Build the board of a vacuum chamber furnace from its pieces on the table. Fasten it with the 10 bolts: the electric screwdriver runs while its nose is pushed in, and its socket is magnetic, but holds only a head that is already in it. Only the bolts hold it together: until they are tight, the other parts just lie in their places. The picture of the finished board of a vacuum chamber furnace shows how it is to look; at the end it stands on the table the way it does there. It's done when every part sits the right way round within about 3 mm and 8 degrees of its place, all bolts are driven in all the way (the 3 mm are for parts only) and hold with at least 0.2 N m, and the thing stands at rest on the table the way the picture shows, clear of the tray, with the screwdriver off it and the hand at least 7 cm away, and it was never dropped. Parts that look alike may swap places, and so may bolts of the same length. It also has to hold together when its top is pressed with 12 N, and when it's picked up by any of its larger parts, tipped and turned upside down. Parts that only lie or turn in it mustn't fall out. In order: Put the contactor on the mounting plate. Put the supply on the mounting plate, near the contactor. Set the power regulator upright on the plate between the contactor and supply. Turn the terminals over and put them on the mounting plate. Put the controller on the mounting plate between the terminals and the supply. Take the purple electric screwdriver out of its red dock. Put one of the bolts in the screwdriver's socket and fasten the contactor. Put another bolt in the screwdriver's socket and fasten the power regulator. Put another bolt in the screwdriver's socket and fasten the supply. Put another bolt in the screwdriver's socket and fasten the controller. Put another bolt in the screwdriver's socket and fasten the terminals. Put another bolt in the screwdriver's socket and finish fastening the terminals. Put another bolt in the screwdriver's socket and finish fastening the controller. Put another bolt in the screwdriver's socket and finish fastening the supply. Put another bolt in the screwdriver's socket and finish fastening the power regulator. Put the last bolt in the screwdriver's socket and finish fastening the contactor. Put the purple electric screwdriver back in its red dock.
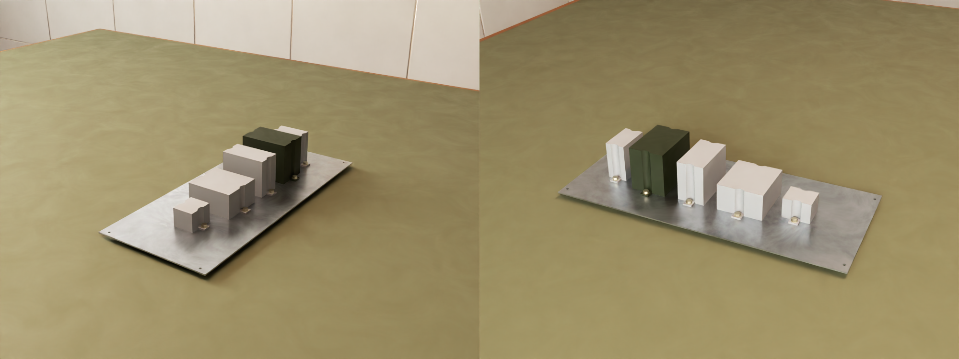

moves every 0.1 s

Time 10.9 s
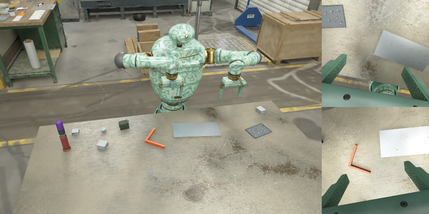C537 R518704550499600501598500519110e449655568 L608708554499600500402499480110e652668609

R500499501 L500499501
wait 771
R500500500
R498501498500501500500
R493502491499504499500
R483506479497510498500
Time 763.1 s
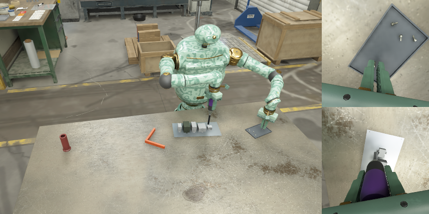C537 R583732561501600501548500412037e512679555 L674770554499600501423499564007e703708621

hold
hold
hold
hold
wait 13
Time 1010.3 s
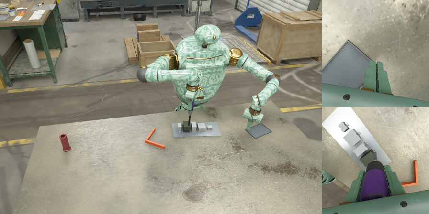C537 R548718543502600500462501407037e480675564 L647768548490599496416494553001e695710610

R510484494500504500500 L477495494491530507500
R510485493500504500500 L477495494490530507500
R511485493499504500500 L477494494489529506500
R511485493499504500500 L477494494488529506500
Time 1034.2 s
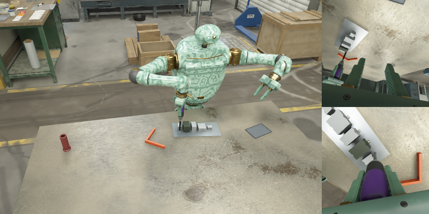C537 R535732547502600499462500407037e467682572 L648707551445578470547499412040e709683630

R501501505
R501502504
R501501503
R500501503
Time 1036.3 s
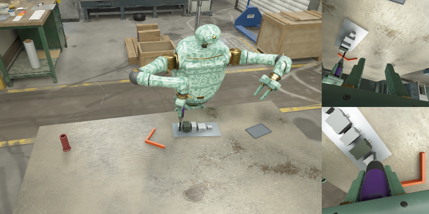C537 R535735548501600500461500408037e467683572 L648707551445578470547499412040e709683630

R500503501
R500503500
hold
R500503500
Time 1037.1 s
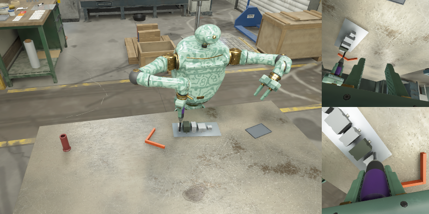C537 R535736548501600500461500408037e467684572 L649707551445578470547499412040e709683630

hold
hold
hold
hold
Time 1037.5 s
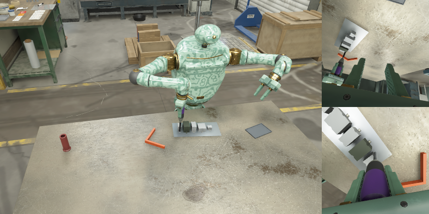C537 R535736548501600499461500408037e467684572 L649707551445578470547499412040e709683630

R500502501
hold
hold
R499503501
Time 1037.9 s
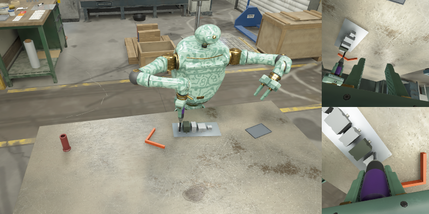C537 R535736548501600499461500408037e467684572 L649707551445578470547499412040e709683630

hold
hold
hold
hold
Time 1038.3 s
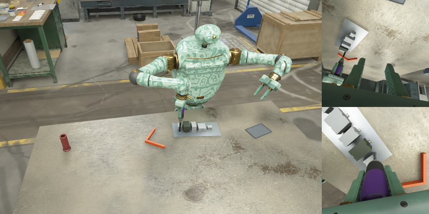C537 R535737548501600499461500408037e467684572 L649707551445578470547499412040e709683630

hold
R500503500
hold
hold
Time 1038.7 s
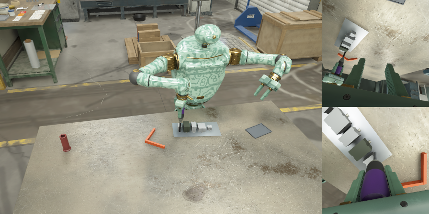C537 R535737548501600500461500408037e467684572 L649707551445578470547499412040e709683630

hold
R500503501
hold
hold
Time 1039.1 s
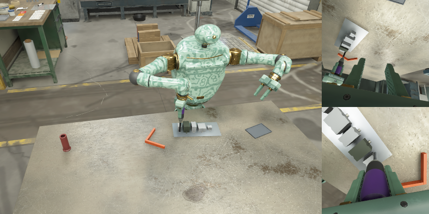C537 R535737548501600499461500408037e467684572 L648707551445578470547499412040e709683630

hold
R500502501
hold
hold
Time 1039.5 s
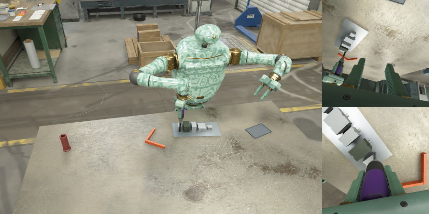C537 R535737548501600499461500408037e467684572 L649707551445578470547499412040e709683630

hold
hold
hold
hold
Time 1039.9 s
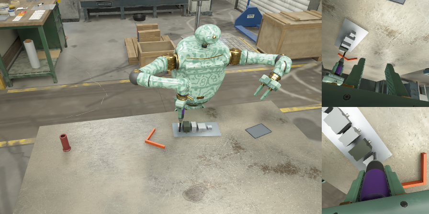C537 R535737548501600499461500408037e467684572 L649707551445578470547499412040e709683630

hold
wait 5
R500498501500499500500
R500489501500497500500
R500485501500496500500
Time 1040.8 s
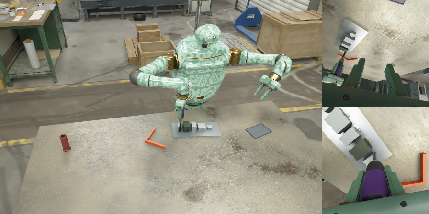C537 R535736548501600500463500407037e467683572 L648707551445578470547499412040e709683630

R500488501
hold
hold
R500499501
hold
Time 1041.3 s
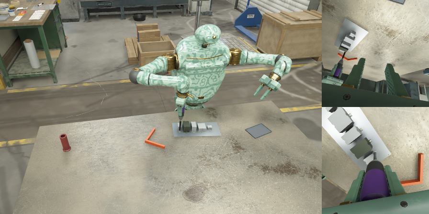C537 R535733548501600500465500406037e467682572 L648707551445578470547499412040e709683630

hold
hold
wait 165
R500495500
R500490498
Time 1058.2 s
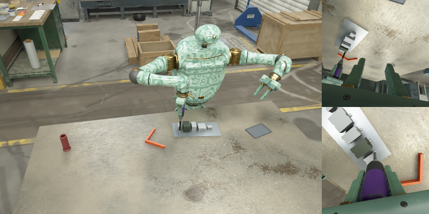C537 R535732548501600500465500406037e467682572 L648707551445578470547499412040e709683630

R500477497
R500465497
R500455498
R499453500
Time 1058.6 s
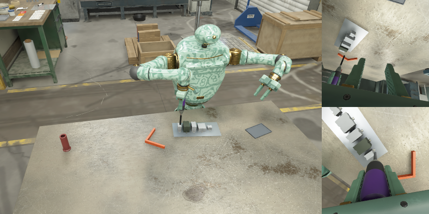C537 R535717547501600500465500406037e468676572 L648707551445578470547499412040e709683630

R499460502
R500473502
R500486501
R500494500
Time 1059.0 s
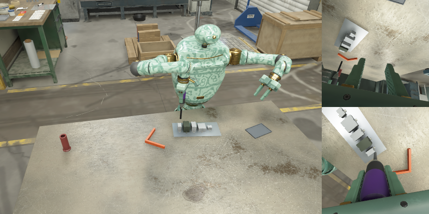C537 R535708547501600500465500406037e469669573 L649707551445578470547499412040e709683630

hold
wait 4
B500497500
B500490500
B500480500
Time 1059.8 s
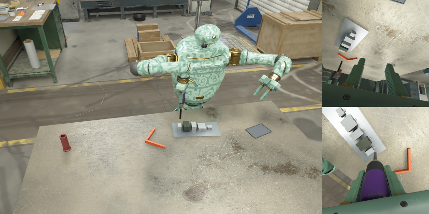C537 R534708547500600500465500406037e468669572 L647707551445578470547500412040e707683629

B501470500
R498499501500500499500 B501461500
B501453499
B501446499
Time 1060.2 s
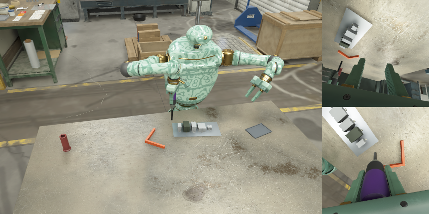C537 R518708543501600500465500406037e452669569 L632707547445578470547500412040e692683626

R498498500 L498499501 B501441500
B501437500
B502435499
R499499501 B502435499
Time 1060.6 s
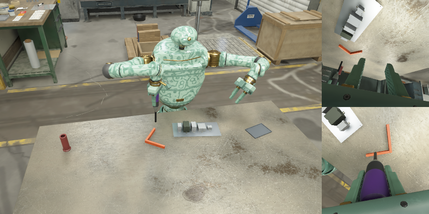C537 R492708538501600500465500406037e427669564 L606707542445578470547499412040e667683620

B501437499
B501440500
B501445500
B501453499
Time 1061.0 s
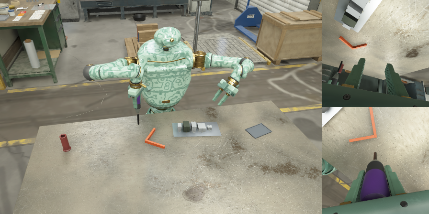C537 R467708533502600500465500406037e402669559 L581707536445578470547499412040e642683614

B501461499
B501469500
B501479500
B500489500
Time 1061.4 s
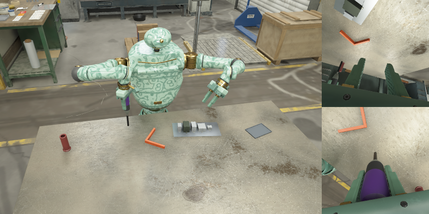C537 R454708530502600500464500407037e389669556 L567707533445578470546499411040e629683611

hold
hold
hold
hold
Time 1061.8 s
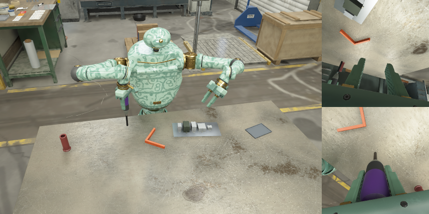C537 R453708530501600500465500407037e388669556 L567707533445578470547499411040e628683611

hold
hold
hold
hold
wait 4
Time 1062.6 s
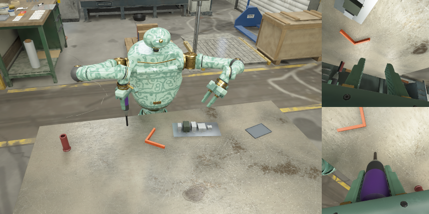C537 R453708530501600500464500407037e388669556 L567707533445578470547499411040e628683611

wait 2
R495498500
R488497498
R475496495
R462495491
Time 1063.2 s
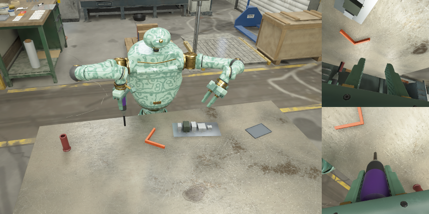C537 R448707528501600500464500407037e384670558 L567707533445578470547499411040e628683611

R453494490
R449493489
R447493489
R447493490
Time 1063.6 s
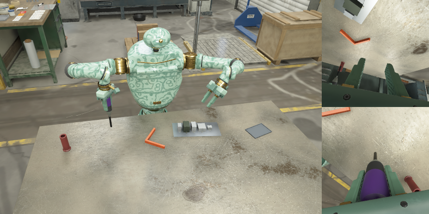C537 R427705524502600500465500407037e375671569 L567707533445578470547499411040e628683611

R448494491
R449494491
R449494492
R448494492
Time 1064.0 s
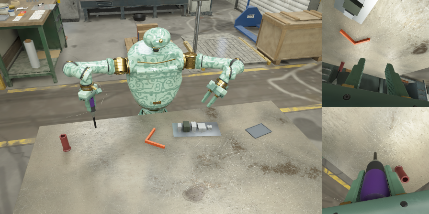C537 R406704520502600500464501407037e369673577 L567707533445578470547499411040e628683611

R447493491
R448492490
R449492490
R448493490
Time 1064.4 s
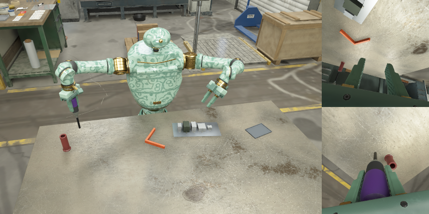C537 R384701516502600500464501407037e367673581 L567707533445578470547499411040e628683611

R449494490
R452496491
R461501493
R473507495
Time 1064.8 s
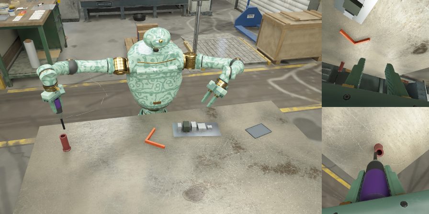C537 R364701512502600500464501407037e368672580 L567707533445578470547499411040e628683611

R486511497
R495510498
R499506500
hold
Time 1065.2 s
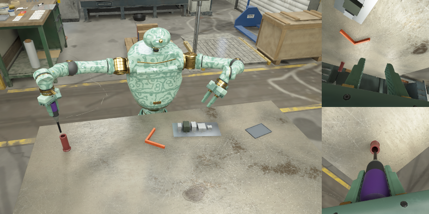C537 R360705511501600500464500407037e367673580 L567707533445578470547499411040e628683611

hold
R501498500
hold
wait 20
R500499501
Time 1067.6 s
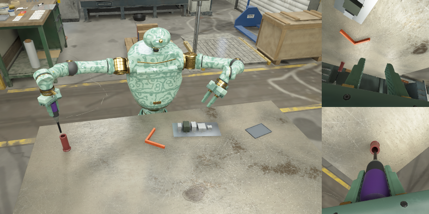C537 R360706511501600500464500407037e367673579 L567707533445578470547499411040e628683611

R501501500
R502504499500499500500
R503508499
R504513500
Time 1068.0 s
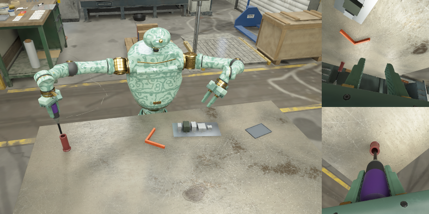C537 R361708511501600500465500406037e367674579 L567707533445578470547499411040e628683611

R504519500
R503524500
R501529500
R500532501
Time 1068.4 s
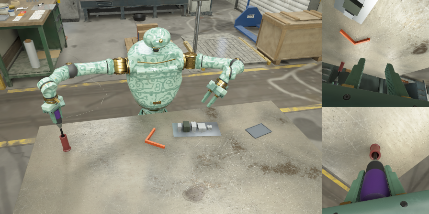C537 R362719510501600500465500406037e366679581 L567707533445578470547499411040e628683611

R500532502
R501528502
R500520502
R500511501
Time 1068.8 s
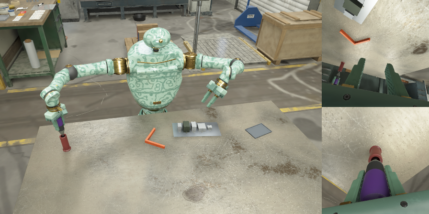C537 R362731510501600500465500406037e365682582 L567707533445578470547499411040e628683611

R500504501
hold
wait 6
R500498500
hold
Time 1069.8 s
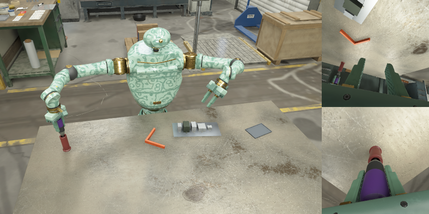C537 R362732510501600500465500406037e365683582 L567707533445578470547499411040e628683611

hold
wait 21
R500499501
R500500501
R500502501
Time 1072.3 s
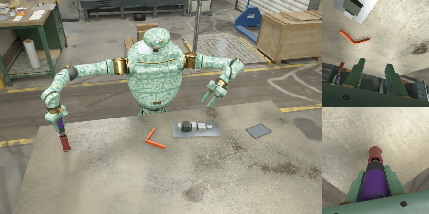C537 R362733510501600500465500406037e365683582 L567707533445578470547499411040e628683611

R501503501
R501503501
R500504501
R500504501
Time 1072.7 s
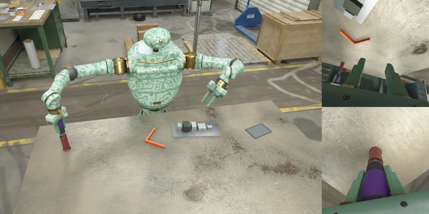C537 R362735511501600500465500406037e365683583 L567707533445578470547499411040e628683611

R499504501
R499503501
R500502501
R500501501
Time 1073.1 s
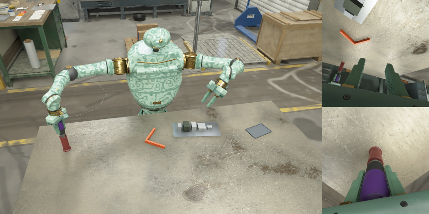C537 R362737511501600500465500406037e364684583 L567707533445578470547499411040e628683611

hold
hold
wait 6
R501500501500500500529
hold
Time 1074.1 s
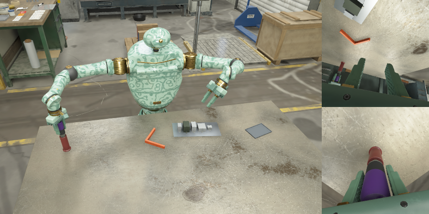C537 R362738511501600500465500406058e364684583 L567707533445578470547499411040e628683611

hold
hold
R499496500
R499489501
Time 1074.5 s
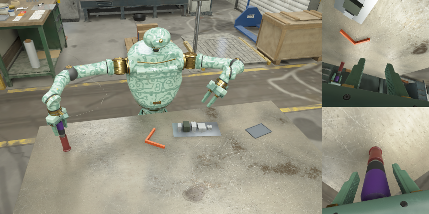C537 R362737511501600500465500406066e364684583 L567707533445578470547499411040e628683611

R499478501
R500465502
R501456501
R502453501
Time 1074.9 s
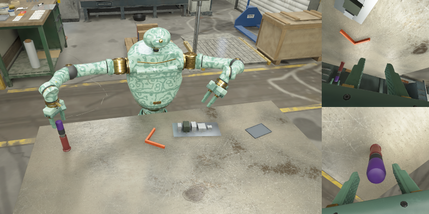C537 R362722511501600499465500406066e365681583 L567707533445578470547499411040e628683611

R502459501e505483494
R501469500
R500481500
R500493500
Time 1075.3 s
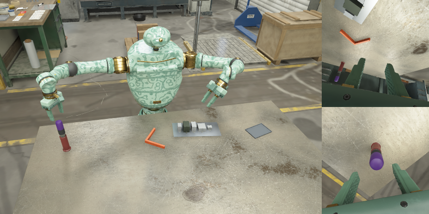C537 R362710511501600500465500406066e366676581 L567707533445578470547499411040e628682612

hold
hold
R500499501
hold
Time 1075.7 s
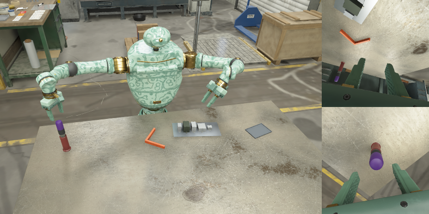C537 R362710511501600500465500406066e366676580 L567707533445578470547499411040e628682612

hold
hold
hold
hold
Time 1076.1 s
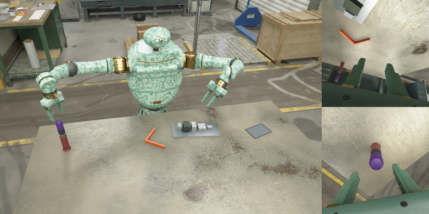C537 R362710511501600500465500406066e366676580 L567707533445578470547499411040e628682612

hold
hold
hold
hold
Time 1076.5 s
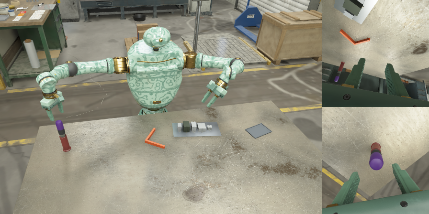C537 R362710511501600500465500406066e366676580 L567707533445578470547499411040e628682612

done
